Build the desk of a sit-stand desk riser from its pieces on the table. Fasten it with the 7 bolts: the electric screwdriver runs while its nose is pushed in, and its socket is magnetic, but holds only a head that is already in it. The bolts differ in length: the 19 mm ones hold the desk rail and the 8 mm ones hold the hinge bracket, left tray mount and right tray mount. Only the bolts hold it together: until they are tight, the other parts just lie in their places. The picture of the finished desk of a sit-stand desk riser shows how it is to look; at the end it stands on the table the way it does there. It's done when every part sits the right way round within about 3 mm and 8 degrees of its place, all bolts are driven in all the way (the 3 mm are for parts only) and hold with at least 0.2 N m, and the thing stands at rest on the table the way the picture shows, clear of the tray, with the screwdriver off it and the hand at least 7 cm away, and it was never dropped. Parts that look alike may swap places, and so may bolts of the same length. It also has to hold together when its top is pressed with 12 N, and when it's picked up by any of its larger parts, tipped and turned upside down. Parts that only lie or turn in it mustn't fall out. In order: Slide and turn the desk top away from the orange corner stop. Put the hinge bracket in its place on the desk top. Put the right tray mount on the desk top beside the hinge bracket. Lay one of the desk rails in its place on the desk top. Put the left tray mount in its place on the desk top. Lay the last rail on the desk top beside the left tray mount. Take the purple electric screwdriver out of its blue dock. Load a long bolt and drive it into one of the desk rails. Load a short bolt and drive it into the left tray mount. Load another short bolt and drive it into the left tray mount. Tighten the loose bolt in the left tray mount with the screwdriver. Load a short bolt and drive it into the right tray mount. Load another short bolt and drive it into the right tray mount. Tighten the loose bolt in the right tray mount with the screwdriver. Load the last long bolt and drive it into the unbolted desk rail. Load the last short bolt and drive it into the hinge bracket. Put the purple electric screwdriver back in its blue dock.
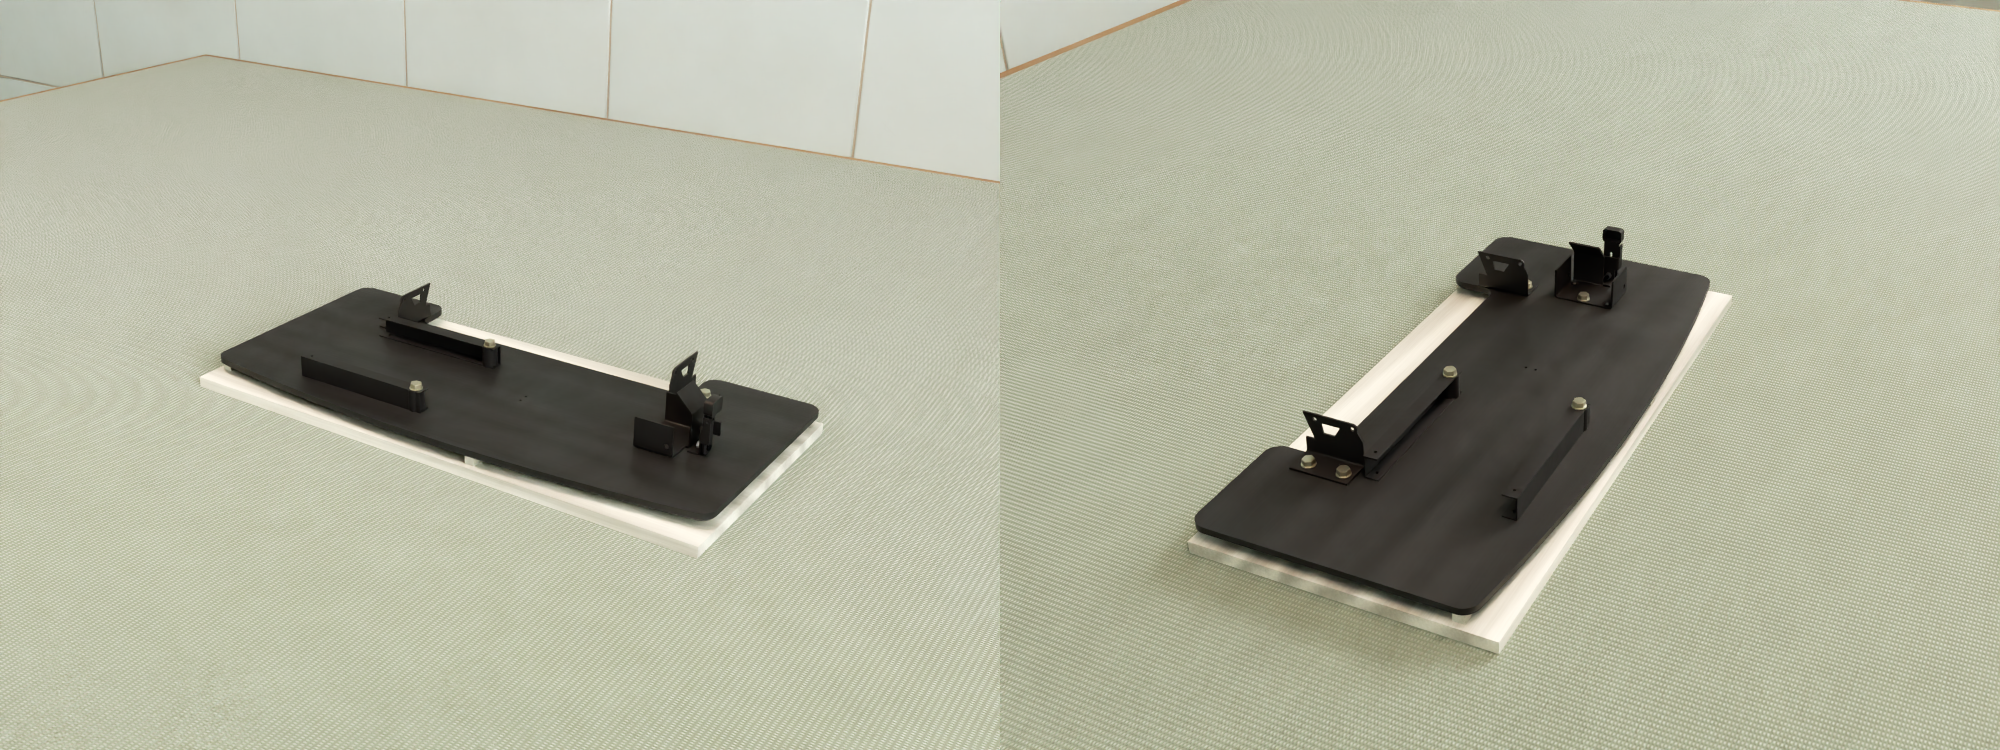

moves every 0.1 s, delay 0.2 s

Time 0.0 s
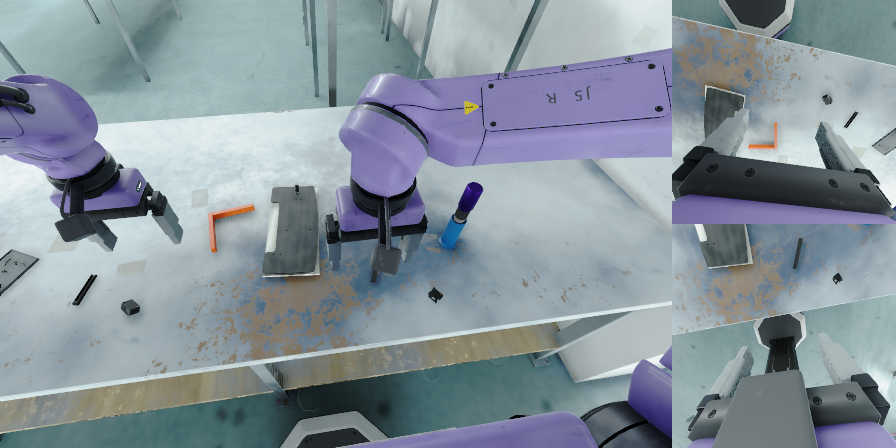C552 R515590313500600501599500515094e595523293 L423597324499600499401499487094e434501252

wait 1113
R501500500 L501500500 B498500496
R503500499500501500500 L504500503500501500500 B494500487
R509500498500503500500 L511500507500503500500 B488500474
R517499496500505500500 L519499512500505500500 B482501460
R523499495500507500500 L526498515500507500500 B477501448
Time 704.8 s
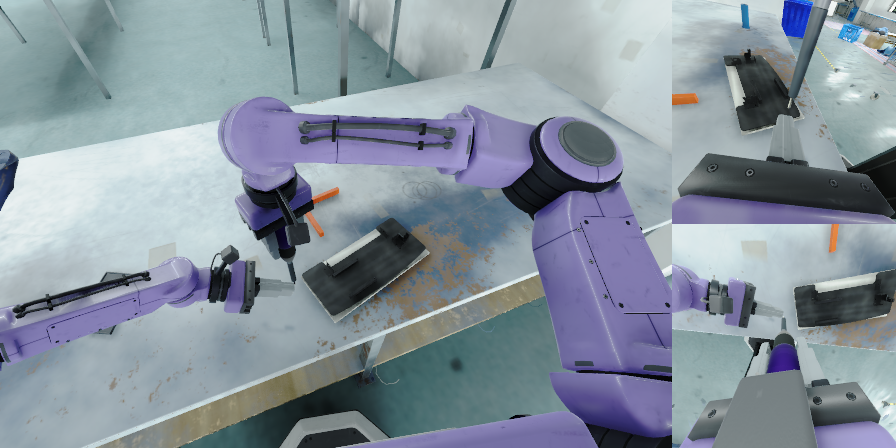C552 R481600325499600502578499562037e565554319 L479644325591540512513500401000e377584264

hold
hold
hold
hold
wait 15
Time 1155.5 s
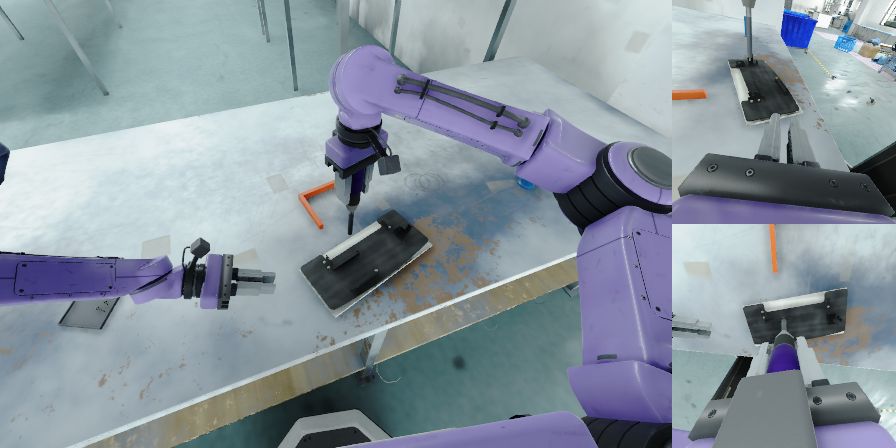C552 R510599354498600502578500562037e585560317 L470635324593534513514500401014e385552275

R544511544
R541514541
R534519534
R524523524
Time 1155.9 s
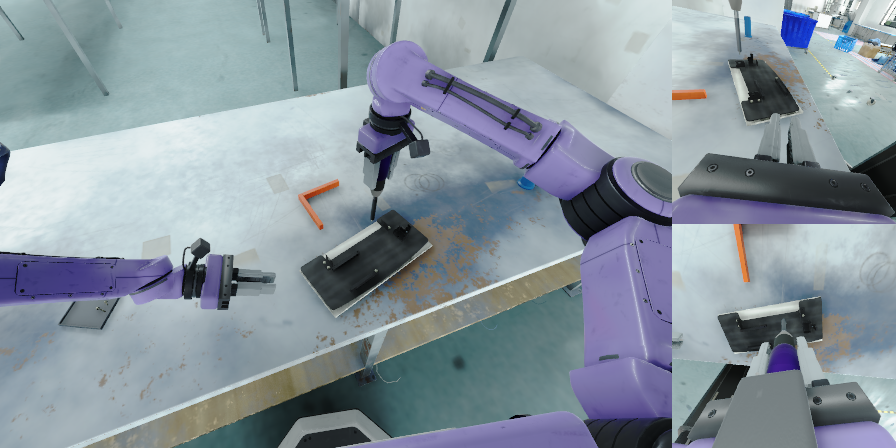C552 R526603370498600502578500562037e589565316 L470635324593534513514500401014e385552275

R514523513e502515500
R506519506
R502512501
hold
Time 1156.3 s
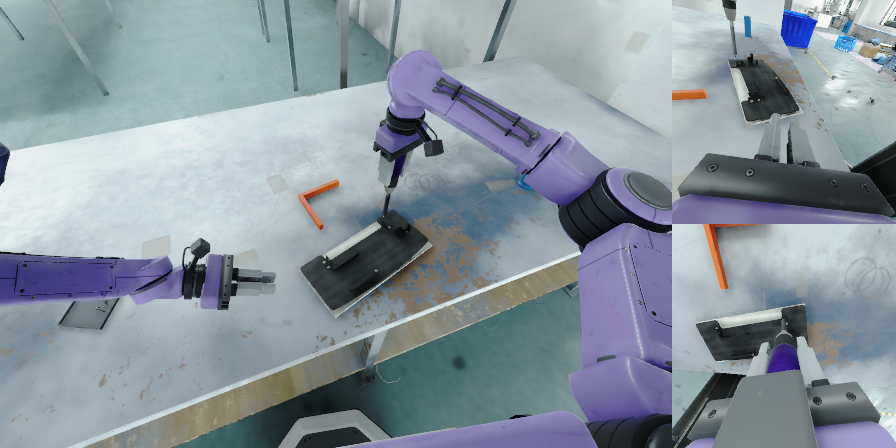C552 R533610378498600502578500562037e591569316 L470635324593534513514500401014e385552275

hold
hold
hold
hold
hold
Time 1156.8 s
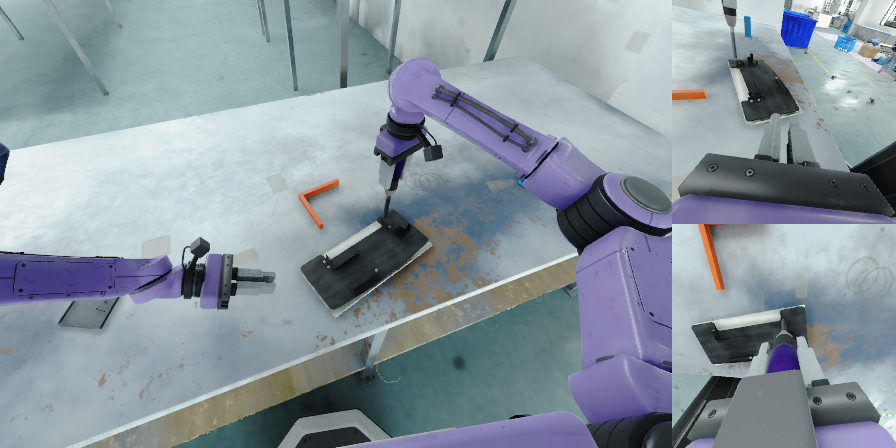C552 R534612378498600502578500562037e591571316 L470635324593534513514500401014e385551275

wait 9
L500499499501500501500
L496500499504502503500
L491501499509505506500
L484502499516510511500
L478503499523514515500
L473503499528517518500
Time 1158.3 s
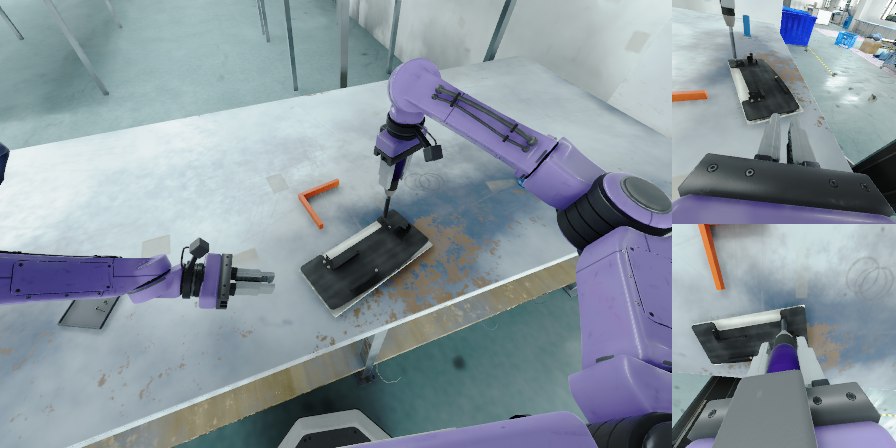C552 R534612378498600502578500562037e591571316 L470635324593535513513503401014e385550275

L470503498530518520500
L467503498531519521500
L466503499532519521500
L466503499532519521500
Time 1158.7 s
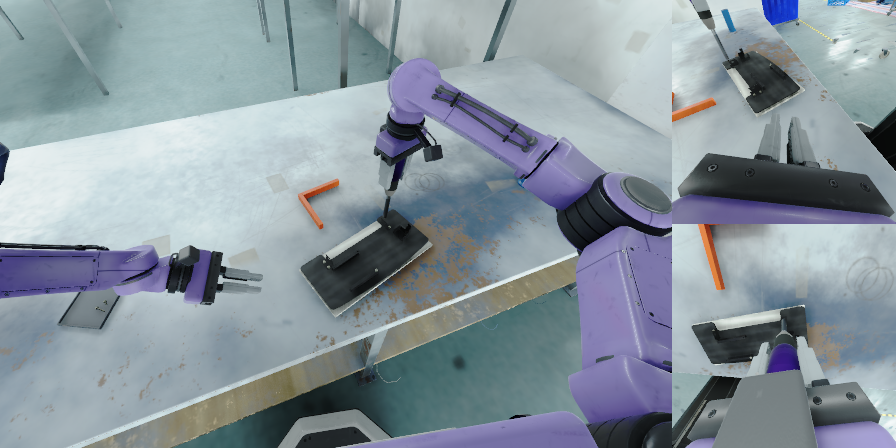C552 R534612378498600502578500562037e591571316 L462636323587548509493531405014e386545272

L467503500532519522500
L467502500532520522500
L468502500532520522500
L467501501531521521500
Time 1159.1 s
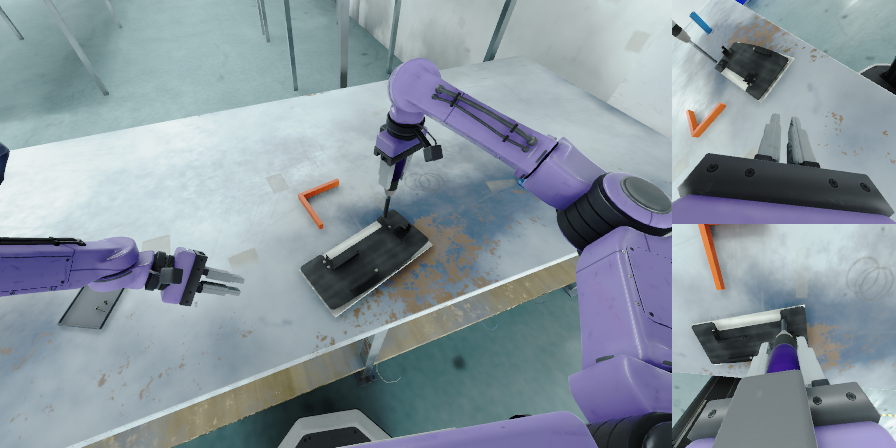C552 R534612378498600502578500562037e591571316 L451637323576563512466556425014e385539267

L467501501531522520500
L467501501530524519500
L467501500529526519500
L466500499527527518500
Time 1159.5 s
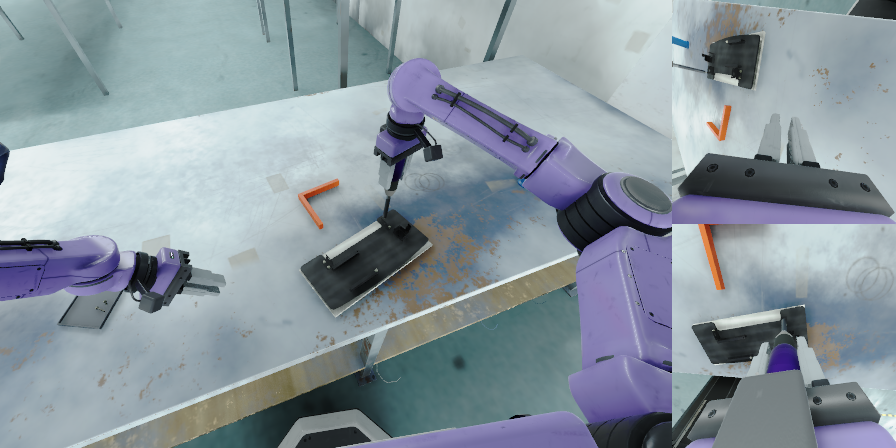C552 R534612378498600502578500562037e591571316 L441638324564574520438565457014e384535260

L466500498526529518500
L465501499524530517500
L466502499523532517500
L466502500521533517500
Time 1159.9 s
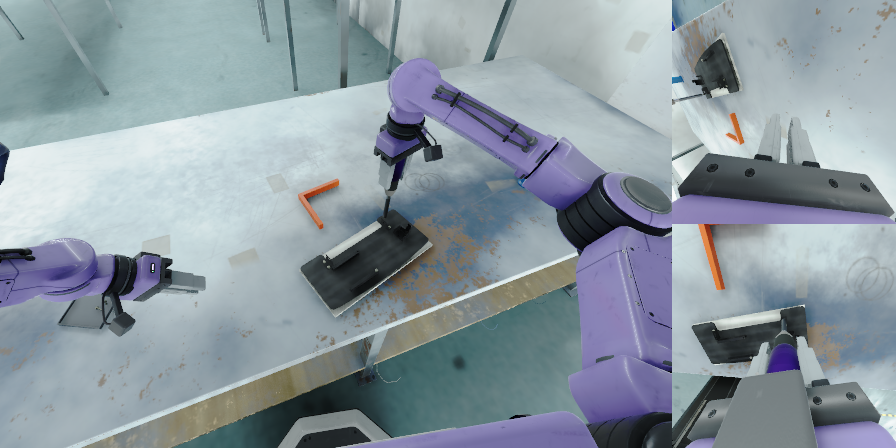C552 R534612378498600502578500562037e591571316 L430638324556579527419558497014e381535253

L466502499519534517500
L466502498516535517500
L466502497514536517497
L466503497512537516500
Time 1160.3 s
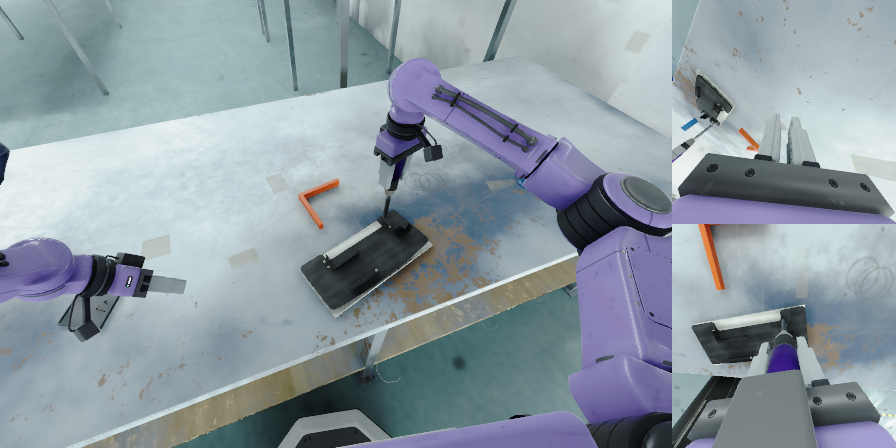C552 R534612378498600502578500562037e591571316 L419638324551582527416539539014e377538247

L466503496511538516497
L467503495508539516500
L467502495507539517497
L467502495505539517500
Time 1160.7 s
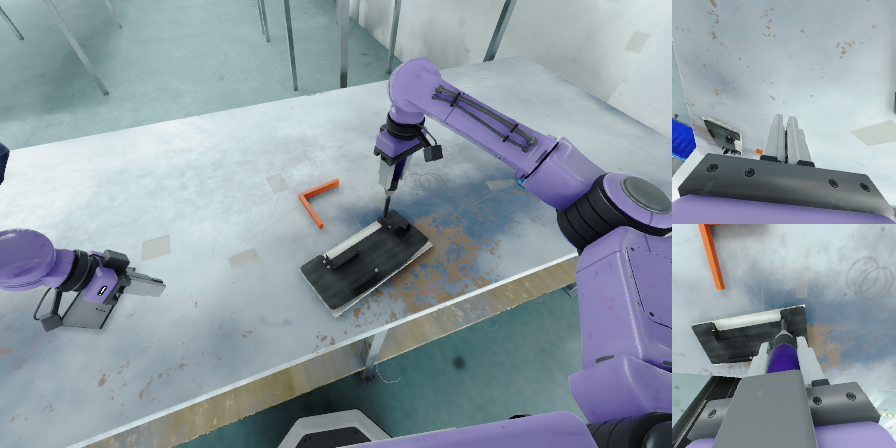C552 R534612378498600502578500562037e591571316 L409639323545587520434517573007e375541245

L467501496504539518500
L466500496504539518500
L465500496504539518500
L465500497504539517500
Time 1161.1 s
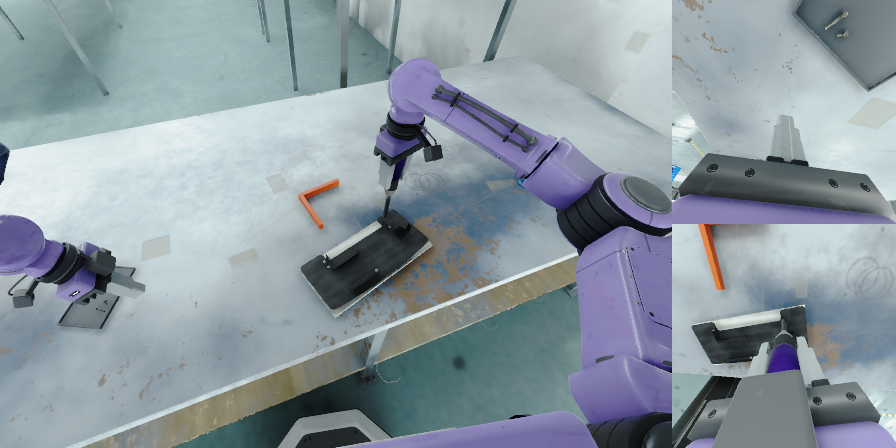C552 R534612378498600502578500562037e591571316 L399639322535593509469502595000e375542247

L465500497503539517500
L466501497503538517500
L468502498503536517500
L472507499503532515500
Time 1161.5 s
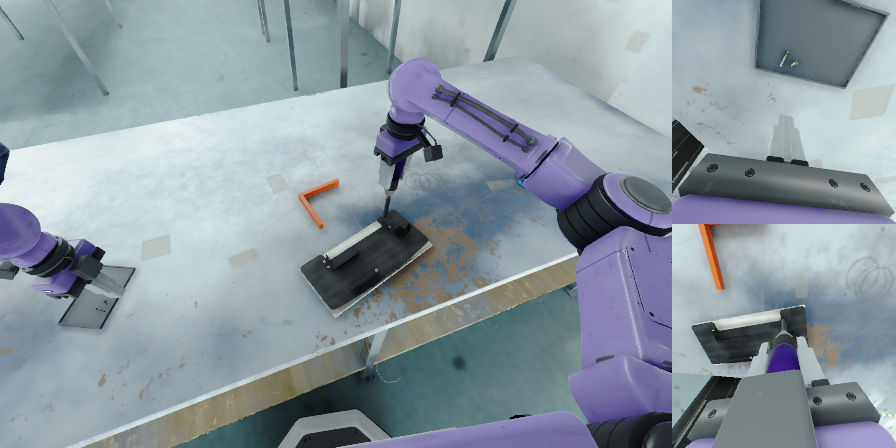C552 R534612378498600502578500562037e591571316 L388639321519598501511496599000e376541249

L477514499502526512500e497508501
L484520499502518508500
L491523499
L496518499
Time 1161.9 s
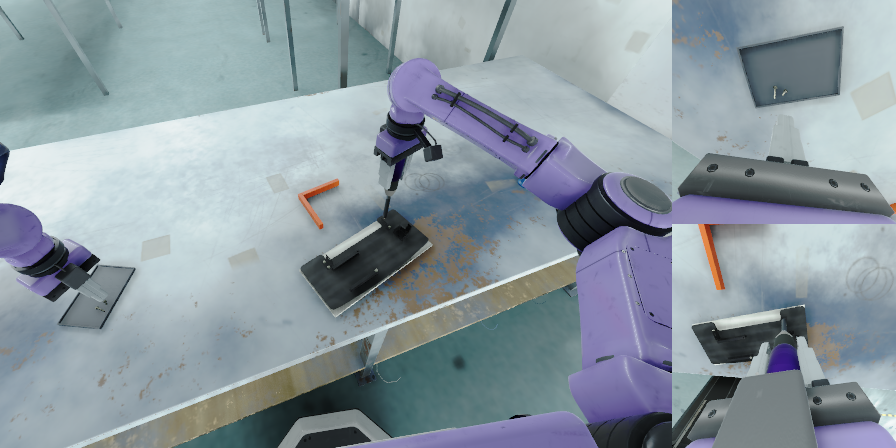C552 R534612378498600502578500562037e591571316 L379641321503600500546499589000e376542249

hold
hold
hold
hold
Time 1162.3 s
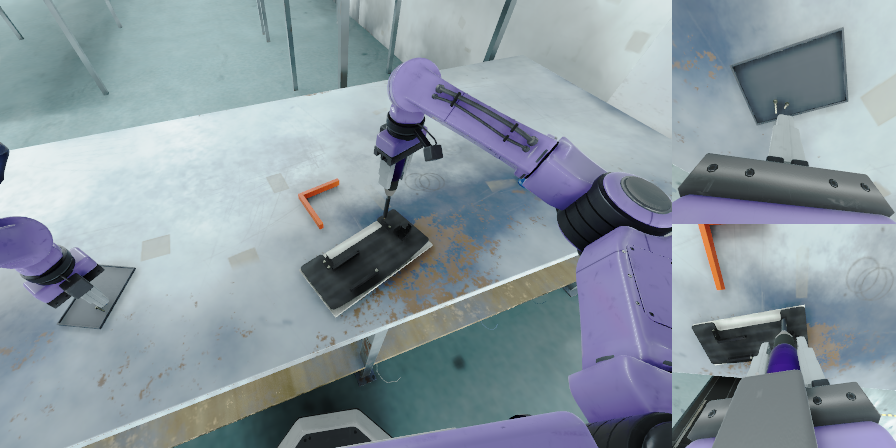C552 R534612378498600502578500562037e591571316 L377647320499600501554500584000e375545250

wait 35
L500501500
L500503500
L500505500
L500506500
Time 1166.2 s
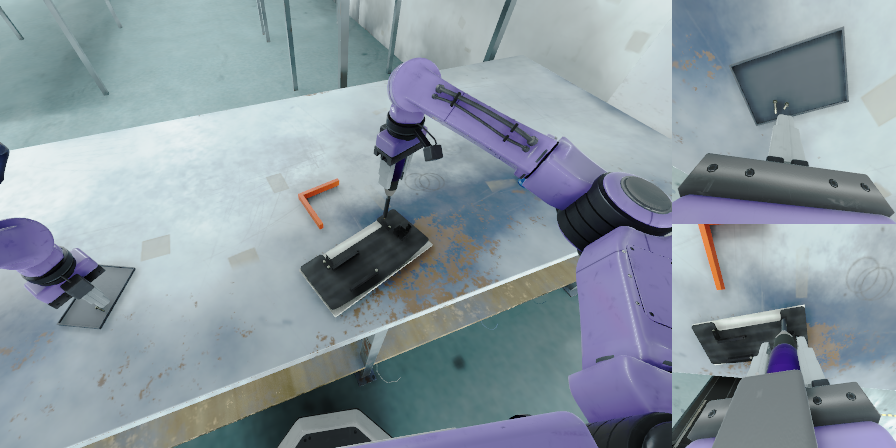C552 R534612378498600502578500562037e591571316 L377647320499600501554499584000e375545251

L500507500
L500507500
L500507500
L500507500
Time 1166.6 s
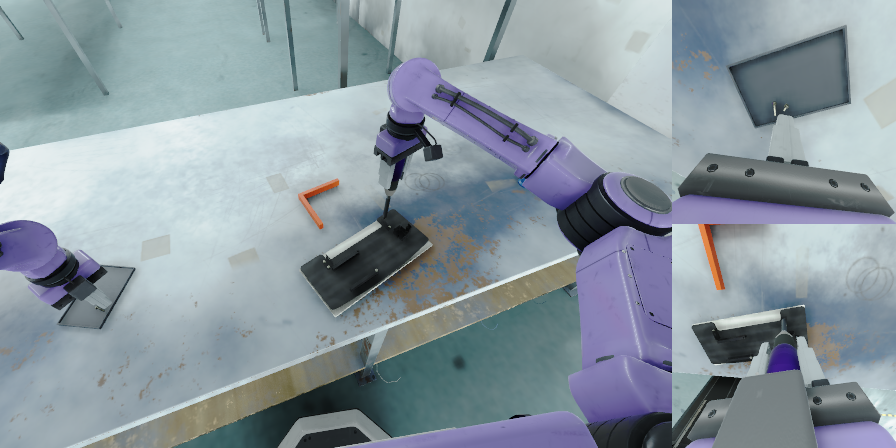C552 R534612378498600502578500562037e591571316 L377649320499600501554499584000e375545252

L500507500
L500508499
L500508499
L500507499
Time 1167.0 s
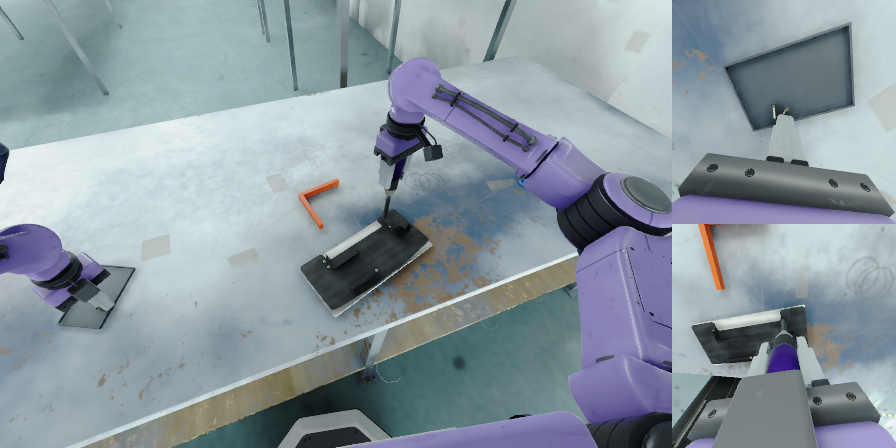C552 R534612378498600502578500562037e591571316 L377651320499600501554500584000e375546253

hold
hold
L500500500
hold
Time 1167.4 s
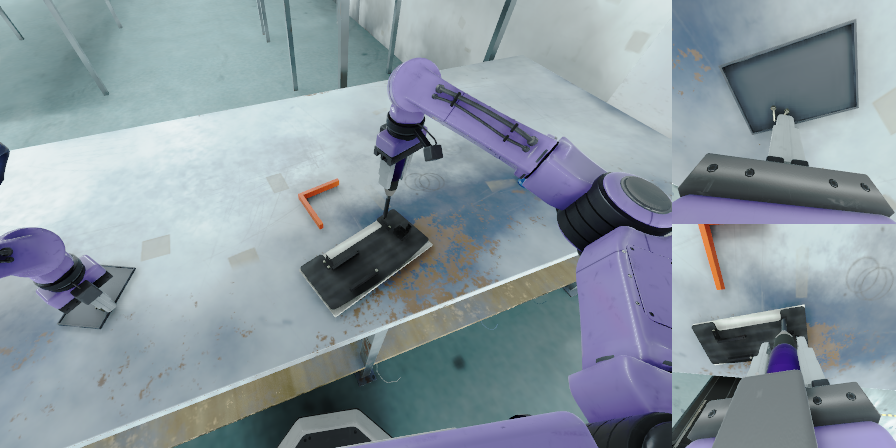C552 R534612378498600502578500562037e591571316 L377653320499600501554499584000e375547254

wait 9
L498499501
L495499503
L492499505
L491499505
L491499506
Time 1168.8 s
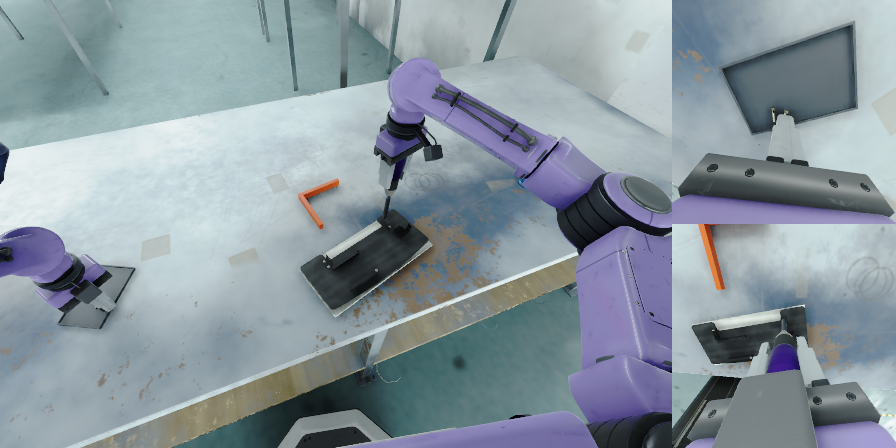C552 R534612378498600502578500562037e591571316 L377653321499600501554499584000e375547254

L492500506
L494500505
L496499502
L500494499
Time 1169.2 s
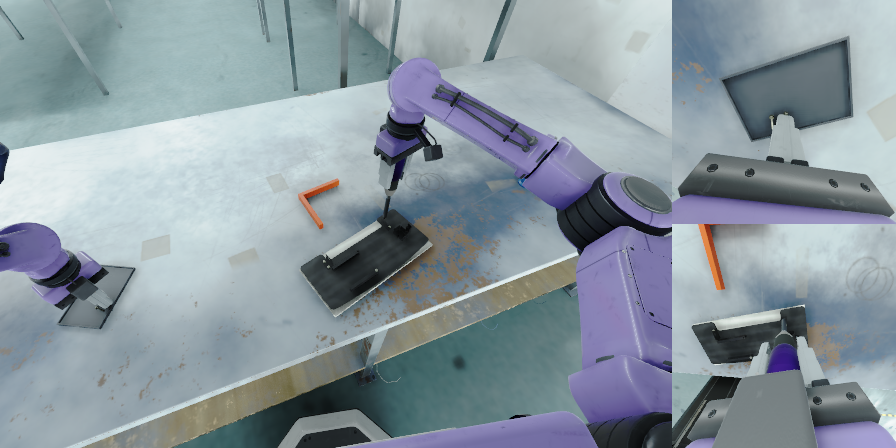C552 R534612378498600502578500562037e591571316 L374653323499600501554499584000e375548255

L502488497
L503484497
L503483497
L502487498
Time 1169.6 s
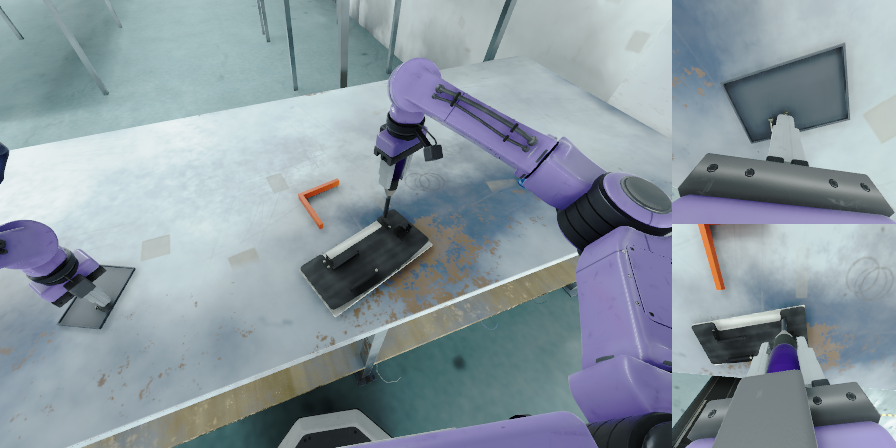C552 R534612378498600502578500562037e591571316 L374652323499600501554499584000e375548254

hold
hold
hold
hold
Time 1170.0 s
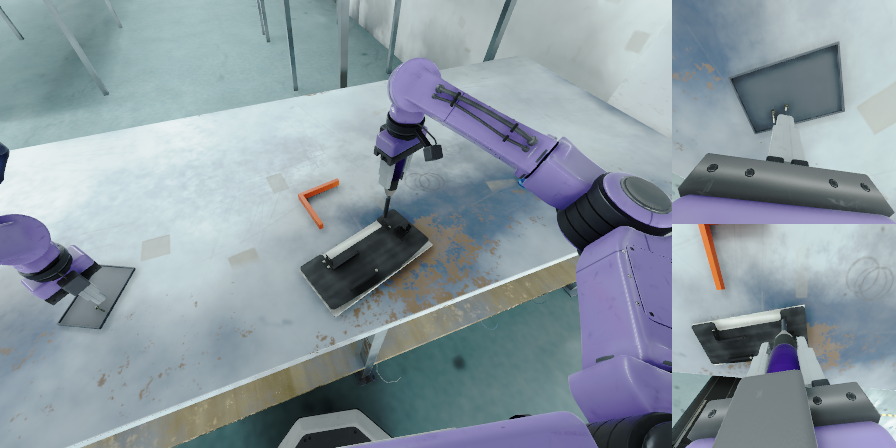C552 R534612378498600502578500562037e591571316 L374648322499600501554499584000e375546252

hold
hold
hold
hold
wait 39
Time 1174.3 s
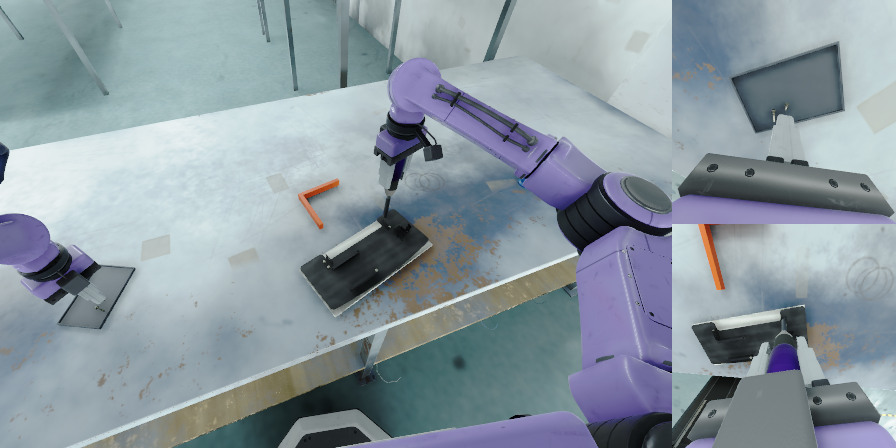C552 R534612378498600502578500562037e591571316 L374647322499600501554499584000e375545252

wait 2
L500500499499499499510
L501500497498496496500
L501500494496492491500
L501501491494488487500
L501502490492486484500
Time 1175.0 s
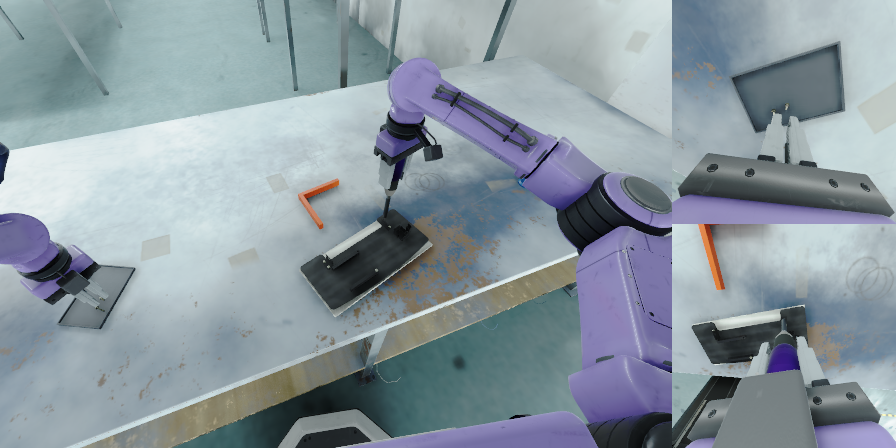C552 R534612378498600502578500562037e591571316 L374647322500600500553500585010e375546252

L501502490492487484500
L501501492493488486500
L501500494
hold
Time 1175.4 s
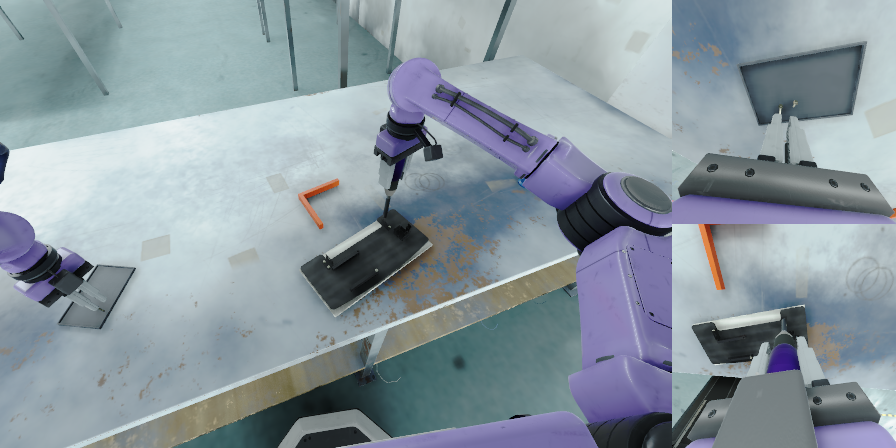C552 R534612378498600502578500562037e591571316 L375648320515599494541499591010e374549252

L501500498499498498500
L500500499
hold
hold
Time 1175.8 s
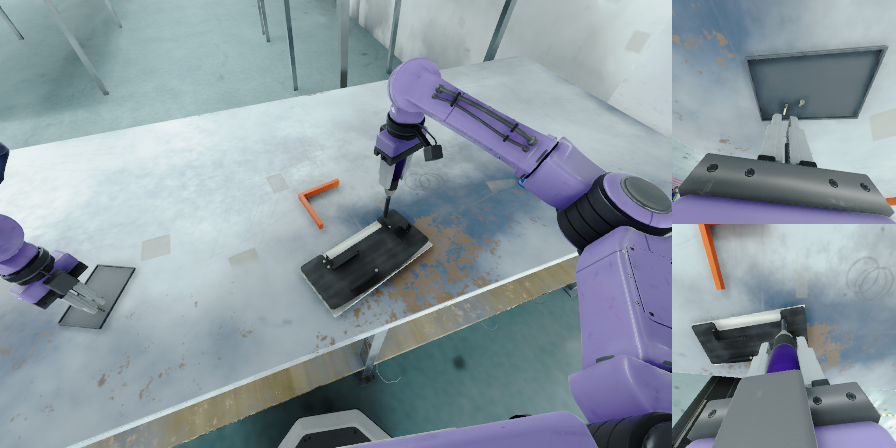C552 R534612378498600502578500562037e591571316 L375648318523597492535499594010e374551252

hold
hold
hold
hold
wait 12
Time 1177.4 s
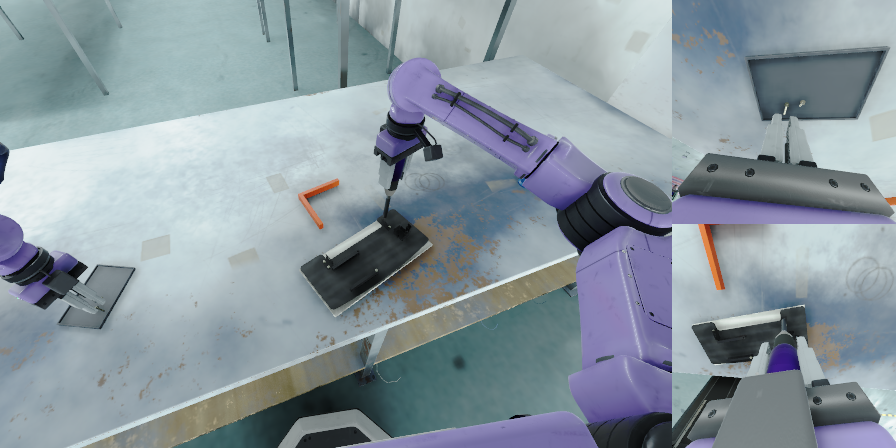C552 R534612378498600502578500562037e591571316 L375648318524597492534500594010e374551252

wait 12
L500500500
L500502500
L500505500
L500507500
L500508499
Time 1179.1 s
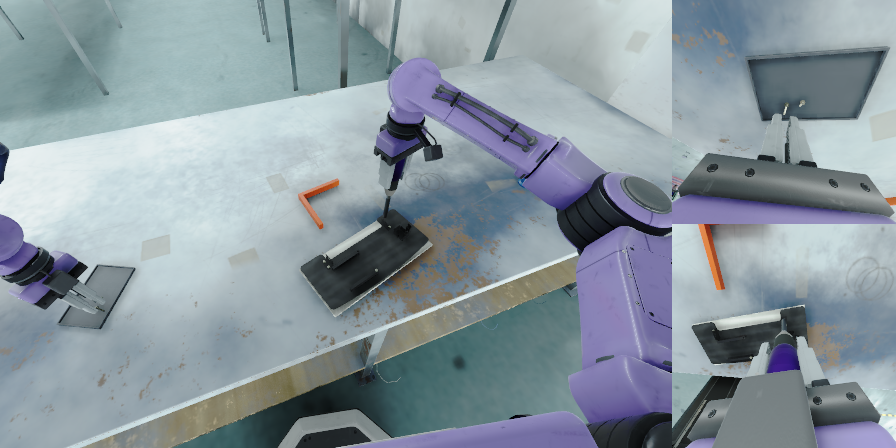C552 R534612378498600502578500562037e591571316 L375648318524597492534500594010e374551252

L500508499
L500508499500501500500
L500507499
L500507500
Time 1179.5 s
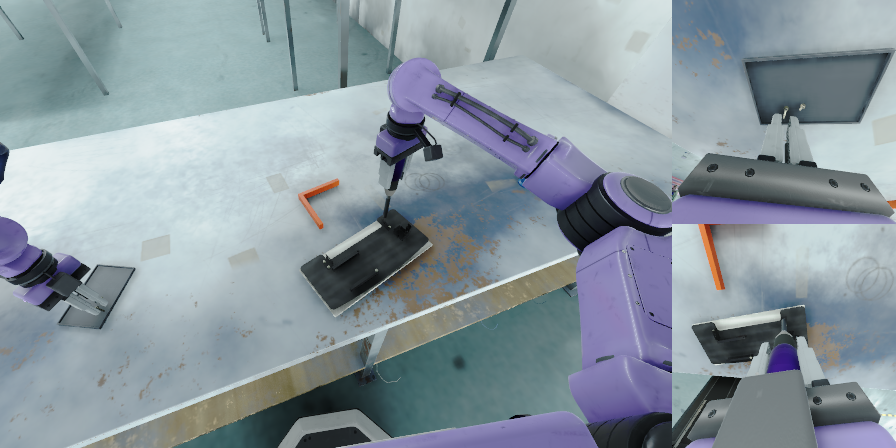C552 R534612378498600502578500562037e591571316 L375651318524597492534500594010e374552253

L500507500
L500508500
L500506500
L500500500
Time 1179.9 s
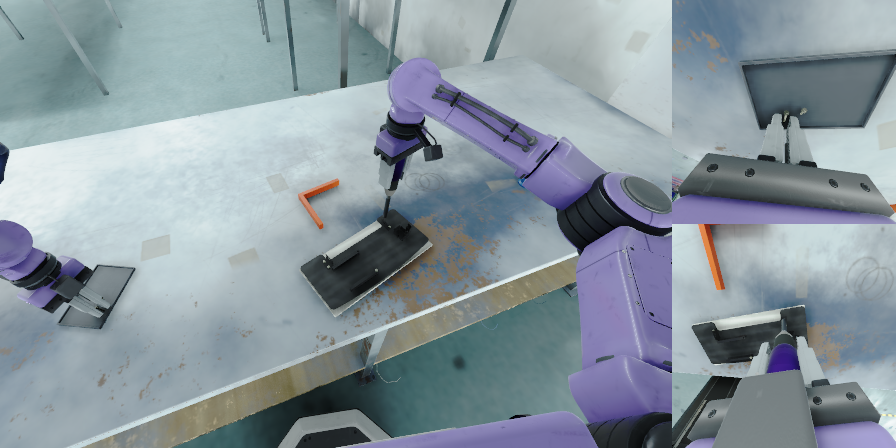C552 R534612378498600502578500562037e591571316 L375653318524597491535500594010e374553255

hold
hold
hold
hold
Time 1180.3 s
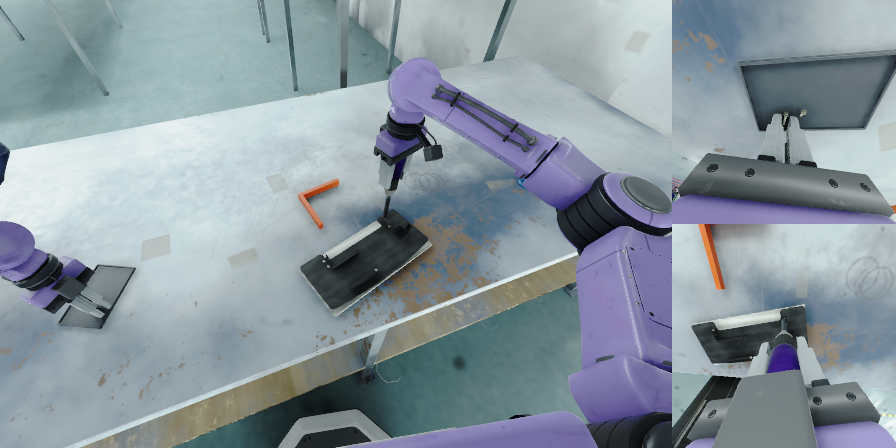C552 R533612378498600503578500562037e591571316 L374654318524597492535500594010e374553255

hold
hold
hold
hold
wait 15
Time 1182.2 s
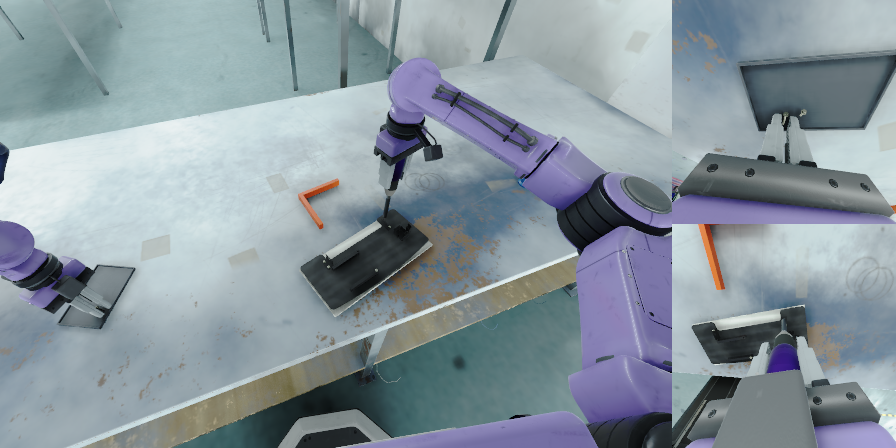C552 R534612378498600502578500562037e591571316 L375654318524597492535500594010e374553255

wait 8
L500500499500500500497
hold
hold
L500500500500500500497
